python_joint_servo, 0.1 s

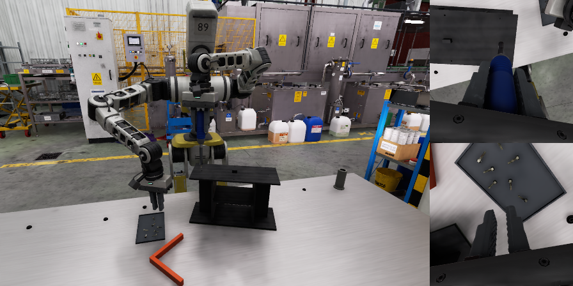R joints 81 43 -107 88 85 -64 -104, 477 -226 77, 2 5 -100, -50 -87 -5, 14. L joints 118 -3 -107 67 122 -85 35, 456 -64 357, 1 0 -100, -49 -87 0, 30. Torso joints 448. Base. Camera 1197 -186 570, -92 21 -34, 22 97 1
right.servo_j([1.420, 0.756, -1.872, 1.529, 1.489, -1.112, -1.820])
right.gripper.move(0.014)
left.servo_j([2.060, -0.046, -1.861, 1.175, 2.130, -1.485, 0.611])
left.gripper.move(0.030)
torso.move(0.448)
base.move(0.000, 0.000, 0.000)

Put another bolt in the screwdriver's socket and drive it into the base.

right.servo_j([1.383, 0.730, -1.883, 1.455, 1.476, -1.115, -1.746])
left.servo_j([2.059, -0.045, -1.860, 1.174, 2.131, -1.486, 0.609])
left.gripper.move(0.000)
